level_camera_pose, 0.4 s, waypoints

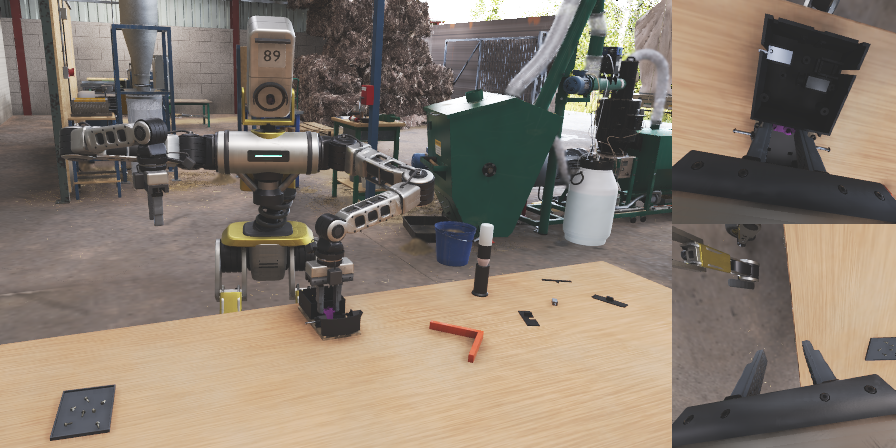R -427 381 1319, 0 100 0, 47 0 -88, 50. L -2 596 1300, -1 100 1, 93 0 37, 31. Base. Camera 643, 1 28 96, 100 -3 0
R393595580500600500547500412050 L500649575499600501593500537031 B500500500

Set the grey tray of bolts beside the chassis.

L500644575499600501592500538031
